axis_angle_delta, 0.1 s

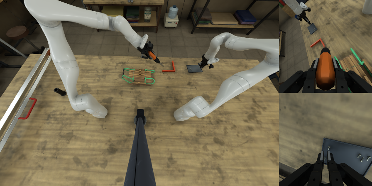R 548 -612 52, 6 -21 -98, -23 95 -22, 8. L 476 -71 251, 2 -68 -73, -84 39 -38, 33. Camera -101 2 803, 41 1 -91, 3 -100 0

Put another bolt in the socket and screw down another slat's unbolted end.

right position: 0.3 0.2 0.0; rotation: 0.70 0.15 -0.69 13.8; gripper: 0.9
left position: 0.0 0.0 0.1; rotation: -0.99 0.05 -0.12 0.2; gripper: 2.3
